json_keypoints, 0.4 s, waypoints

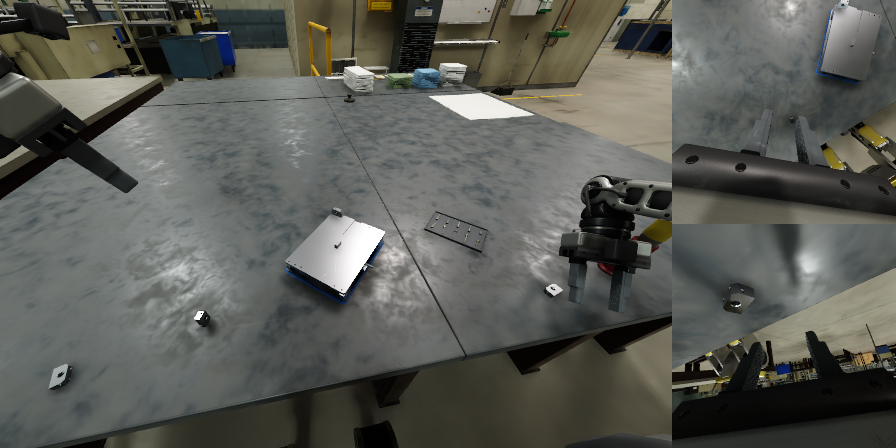R 258 -536 51, -66 32 -68, -43 -90 -1, 54. L 435 219 294, 25 -23 -94, -68 -74 0, 30. Base. Head -10 42. Camera 122 -15 454, 73 -13 -67, -18 -98 0
{"right": {"points": [337.2, -574.4, 132.7, 273.8, -502.2, 51.7, 241.6, -569.1, 51.3]}, "left": {"points": [404.4, 247.0, 406.5, 417.9, 201.0, 293.7, 451.4, 237.5, 293.7]}, "base": [0.0, 0.0, 0.000], "head": [-0.180, 0.740]}

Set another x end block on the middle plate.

{"right": {"points": [387.7, -526.8, 137.9, 302.3, -492.5, 53.6, 302.8, -560.7, 53.1]}}
